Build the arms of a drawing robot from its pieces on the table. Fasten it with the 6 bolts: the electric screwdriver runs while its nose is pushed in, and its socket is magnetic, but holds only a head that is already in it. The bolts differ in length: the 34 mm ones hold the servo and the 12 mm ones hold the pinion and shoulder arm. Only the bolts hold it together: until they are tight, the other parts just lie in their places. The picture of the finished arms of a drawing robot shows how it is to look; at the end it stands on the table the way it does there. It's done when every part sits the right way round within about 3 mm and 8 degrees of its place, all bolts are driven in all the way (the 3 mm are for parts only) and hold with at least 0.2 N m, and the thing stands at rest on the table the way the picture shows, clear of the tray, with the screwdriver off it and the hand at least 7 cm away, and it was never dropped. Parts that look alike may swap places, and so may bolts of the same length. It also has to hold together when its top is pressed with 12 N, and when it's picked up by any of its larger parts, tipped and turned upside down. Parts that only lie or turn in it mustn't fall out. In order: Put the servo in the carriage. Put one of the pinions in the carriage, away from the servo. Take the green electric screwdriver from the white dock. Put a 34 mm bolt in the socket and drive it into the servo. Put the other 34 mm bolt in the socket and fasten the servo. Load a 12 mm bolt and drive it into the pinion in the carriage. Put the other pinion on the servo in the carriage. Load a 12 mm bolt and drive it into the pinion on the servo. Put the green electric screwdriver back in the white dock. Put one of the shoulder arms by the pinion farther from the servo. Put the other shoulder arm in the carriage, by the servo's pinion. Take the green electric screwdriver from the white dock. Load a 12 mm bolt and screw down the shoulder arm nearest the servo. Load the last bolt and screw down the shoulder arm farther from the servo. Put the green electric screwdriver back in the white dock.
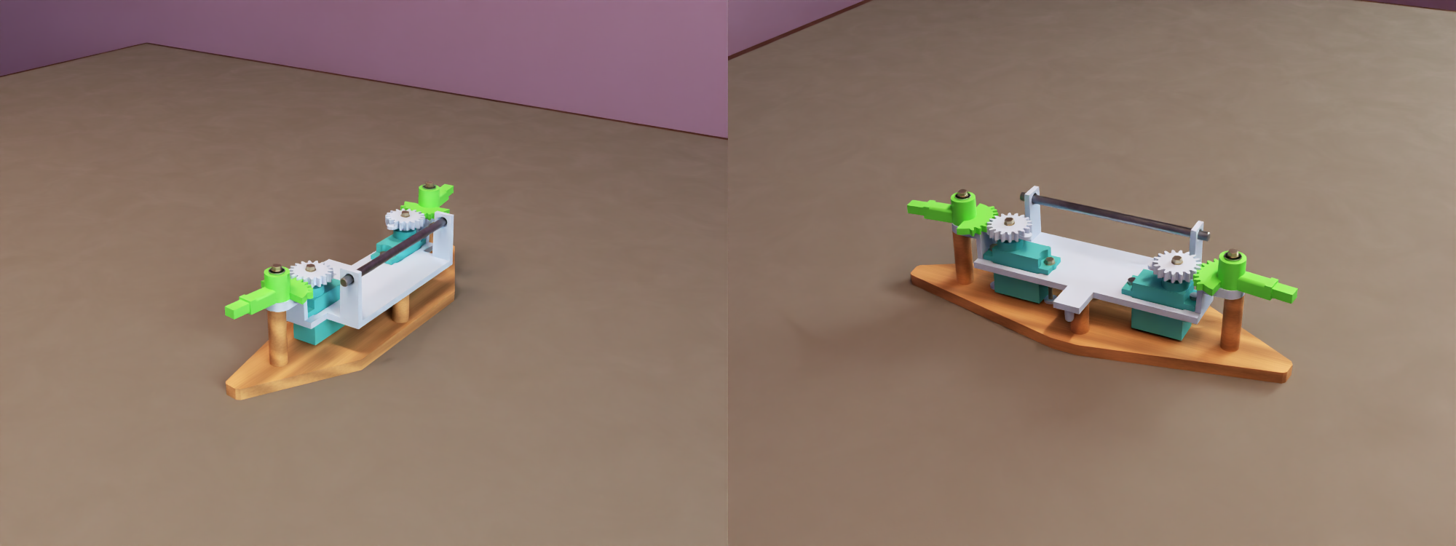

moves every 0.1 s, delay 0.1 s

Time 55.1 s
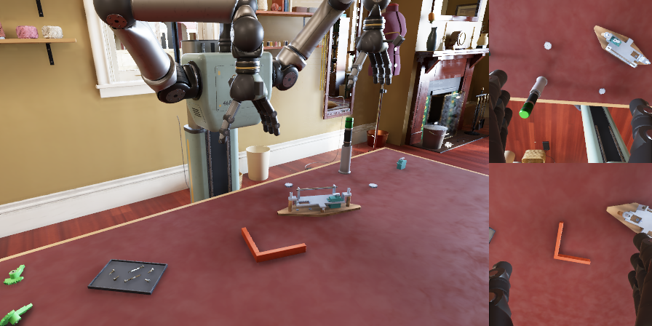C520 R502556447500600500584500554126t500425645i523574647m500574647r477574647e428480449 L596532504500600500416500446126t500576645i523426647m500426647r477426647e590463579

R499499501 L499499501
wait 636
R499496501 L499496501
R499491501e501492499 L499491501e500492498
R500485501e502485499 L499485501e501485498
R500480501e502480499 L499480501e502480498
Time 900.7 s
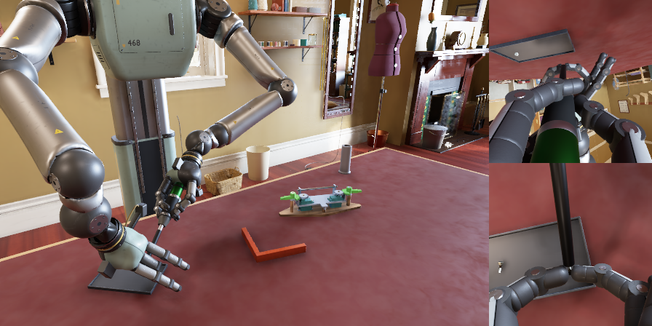C520 R442618392515587548596500471004t500488628i523593637m500509630r477592637e388514403 L453598421479549416591479465022t500510644i523504640m500470648r477503640e531541523

Rt500499500i500507494r500507494
Ri500506495
Rt500497500m500503500r500506495
Rt500495501m500504501
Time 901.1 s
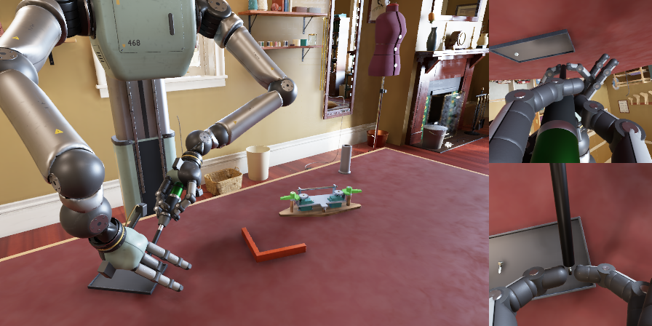C520 R442618392515587548596500471007t500487628i523599633m500511630r477596635e388514403 L453598421479549416591479465022t500510644i523504640m500470648r477503640e531541523

Ri500503497
Rm500502500r500503497
Rt500499500
Ri500503497
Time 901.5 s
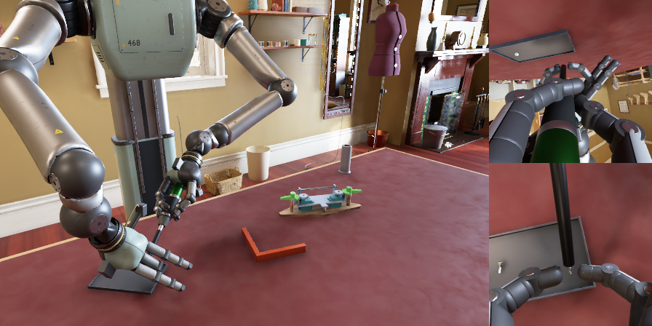C520 R442618392515587548596500471014t500483629i523600631m500515631r477601630e388514403 L453598421479549416591479465022t500510644i523504640m500470648r477503640e531541523

R499498501r500503497
R499496500
R499493499
R498489497
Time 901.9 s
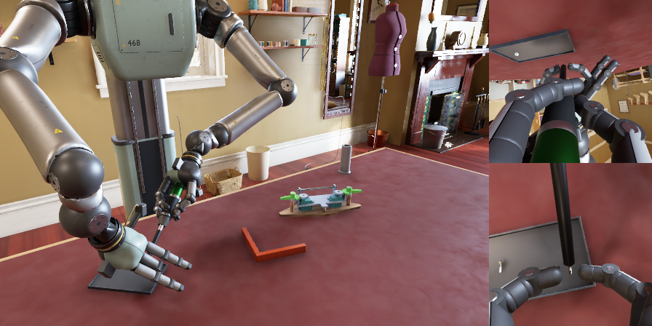C520 R442617392515587548596500471015t500483629i523600632m500515630r477600632e388514403 L453598421479549416591479465022t500510644i523504640m500470648r477503640e531541523

R497488496
R498490497e505491497
R499494499
hold
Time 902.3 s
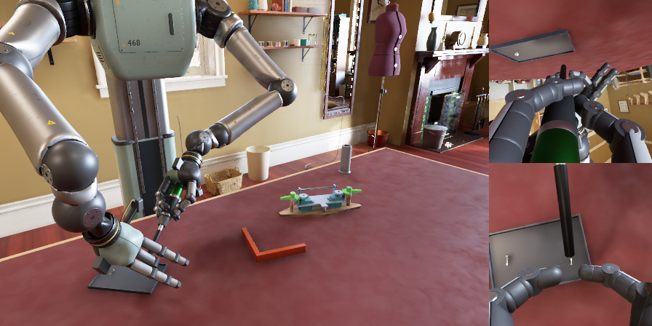C520 R442613390515587548596500471015t500483629i523600632m500515630r477600631e387510402 L453598421479549416591479465022t500510644i523504640m500470648r477503640e531541523

hold
hold
hold
hold
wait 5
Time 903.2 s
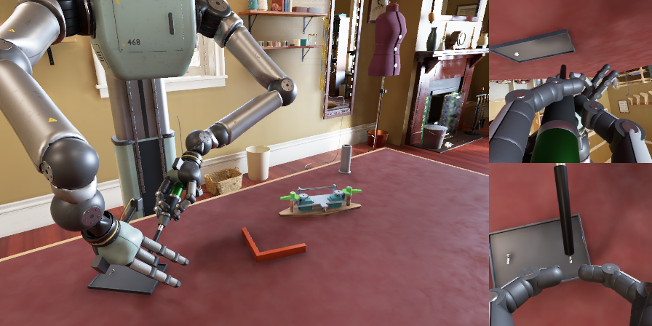C520 R442613390515587548596500471015t500483629i523600632m500515630r477600631e387510402 L453598421479549416591479465022t500510644i523504640m500470648r477503640e531541523

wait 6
L501498502
L505497505501501499500
L511494508503501498500
L520490512506502496500e521481504
L527485516508503494500
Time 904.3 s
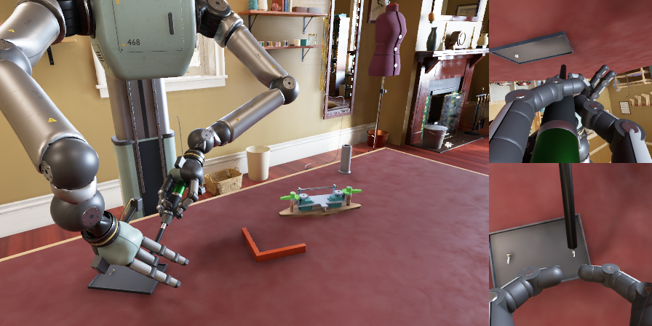C520 R442613390515587548596500471015t500483629i523600632m500515630r477600631e387511402 L456597424479553418590479463022t500510644i523504640m500470648r477503640e536536525

L533484519510503492500
L537483521512504491500
L537484521513504492500
L538483520513504492500e522461504
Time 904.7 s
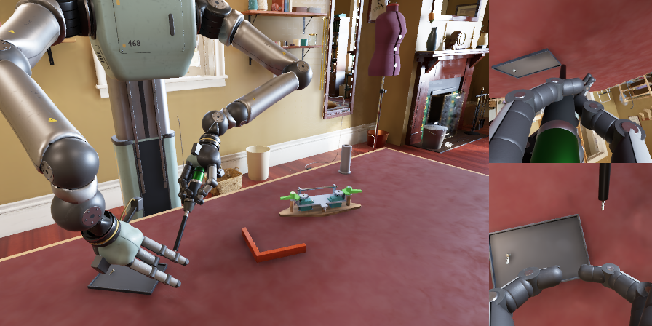C520 R442613390515587548596500471015t500483629i523600632m500515630r477600631e387511401 L471591431482567428585474455022t500510644i523504640m500470648r477503640e548522530

L538484520512505492500
L539483520513505492500
L539483520513505492500
L539482520513505492500e511465499
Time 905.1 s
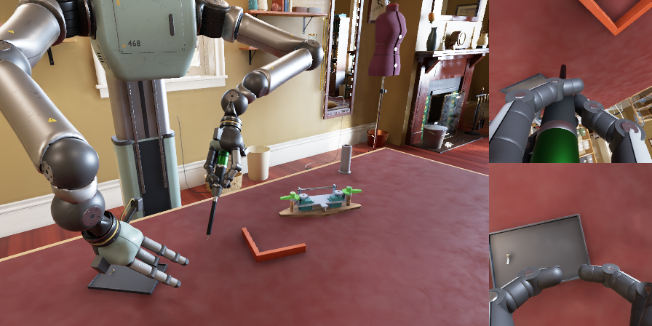C520 R442613390515587548596500471015t500483629i523600632m500515630r477600631e387511401 L488584440486580442579473444022t500510644i523504640m500470648r477503640e555507532

L538483520514505493500
L538482520514506493500
L538482522514506493500
L537483522514506493500
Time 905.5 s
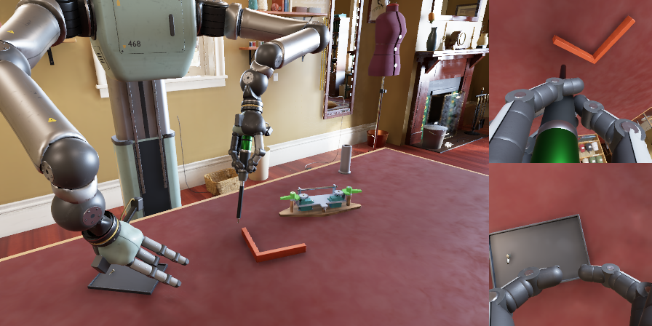C520 R442613390515587548596500471015t500483629i523600632m500515630r477600631e387511401 L504578448491591459570477433022t500510644i523504640m500470648r477503640e558495534

L538483522514506494500
L538484521514506495500e502478501
L538483521513506495500e502472499
Re506499500 L537483521513506495500e501467497
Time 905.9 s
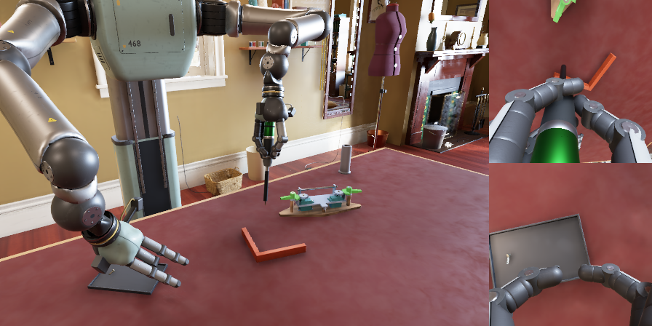C520 R442613390515587548596500471015t500483629i523600631m500515630r477600631e387511401 L523570459497598481561487422022t500510644i523504640m500470648r477503640e560484535

L532488519512506496500e499470494
R500497500500500500500e507498501 L526492514510505497500e498473492
L518501512507503497500
L511504507504502498500e498493493
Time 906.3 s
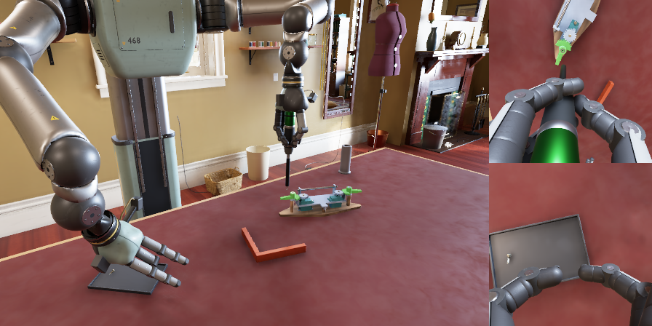C520 R442613390514587548596501471015t500483629i523600631m500515630r477600631e388510401 L535568466501600495555495416022t500510644i523504640m500470648r477503640e559475534

L504504503502501499500
L500503502e499496494
hold
L499499501
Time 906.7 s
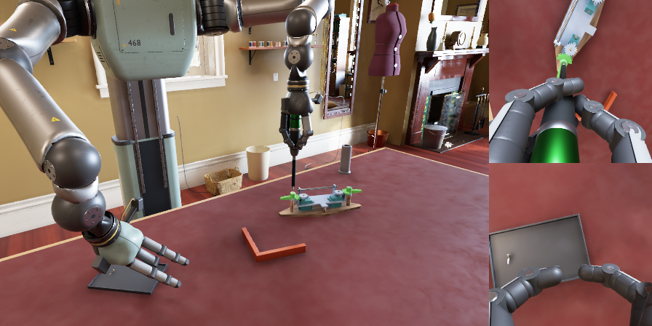C520 R442613390514587548596500471015t500483629i523600631m500515630r477600631e388510401 L537570466502600497554496416022t500510644i523504640m500470648r477503640e559473533

hold
hold
hold
hold
hold
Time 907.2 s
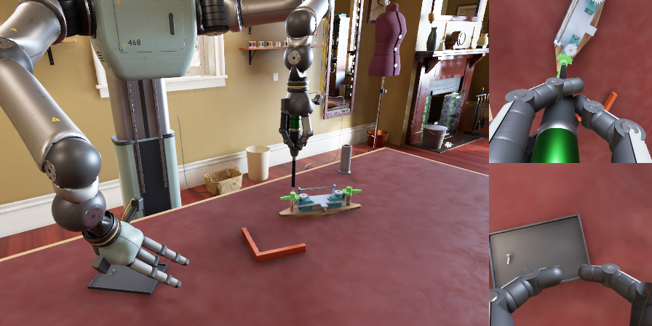C520 R442613390514587548596500471015t500483629i523600631m500515630r477600631e388510401 L537570466502600496554496416022t500510644i523504640m500470648r477503640e559473533

hold
hold
hold
hold
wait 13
